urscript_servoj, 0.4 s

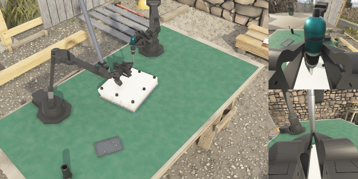R joints 59 15 115 134 43 34, 255 46 189, 3 99 -10, 100 -3 0, 2. L joints 44 -6 106 80 55 88, 256 49 333, -17 -96 -23, -98 17 1, 31. Camera 1256 -977 1271, -51 53 -67, 73 69 -1
servoj([1.0252, 0.2632, 2.0011, 2.3358, 0.7532, 0.5904]) # right
rq_move(247) # right
servoj([0.7730, -0.1057, 1.8510, 1.4036, 0.9547, 1.5337]) # left
rq_move(136) # left

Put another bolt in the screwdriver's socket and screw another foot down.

servoj([1.0250, 0.2633, 2.0014, 2.3402, 0.7521, 0.5856]) # right
rq_move(255) # right
servoj([0.7703, -0.1058, 1.8471, 1.4057, 0.9586, 1.5334]) # left
rq_move(152) # left
